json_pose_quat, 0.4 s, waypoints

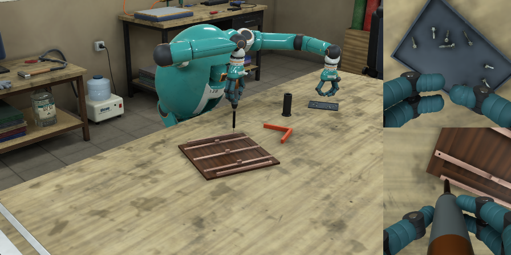R 444 -234 184, 0 -2 -100, 9 -100 2, 21, tips 0 -20 145, 12 17 146, -12 19 146. L 525 385 52, -6 2 -100, -45 -89 1, 4, tips 0 11 130, 12 -10 130, -12 -10 131. Base. Camera 1552 -1543 813, -66 63 -41, 69 72 -1
{"right": {"position": [0.444, -0.234, 0.184], "rotation": [0.009, 0.999, 0.044, -0.002], "gripper": 0.021, "thumb": [0.000, -0.020, 0.145], "index": [0.012, 0.017, 0.146], "middle": [-0.012, 0.019, 0.146]}, "left": {"position": [0.525, 0.385, 0.052], "rotation": [0.003, -0.972, 0.233, 0.030], "gripper": 0.004, "thumb": [0.000, 0.011, 0.130], "index": [0.012, -0.010, 0.130], "middle": [-0.012, -0.010, 0.131]}, "base": [0.000, 0.000, 0.000]}

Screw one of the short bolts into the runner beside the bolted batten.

{"right": {"position": [0.444, -0.234, 0.185], "gripper": 0.006, "thumb": [0.000, -0.004, 0.139], "index": [0.012, 0.007, 0.142], "middle": [-0.012, 0.007, 0.142]}, "left": {"position": [0.500, 0.381, 0.054], "rotation": [0.017, -0.998, -0.005, 0.061]}}
